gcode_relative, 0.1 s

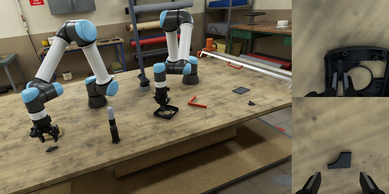R 479 -724 68, -1 0 -100, -39 -92 0, 66. L 398 -9 34, 9 0 -100, 81 58 7, 8. Camera 1444 -449 684, -85 27 -45, 34 94 -9

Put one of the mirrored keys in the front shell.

T1 G91 G1 X0.1 Y0.9 Z-5.4
T2 G91 G1 X0.0 Y0.0 Z0.0 A0.0 B0.0 C0.0 S9.0
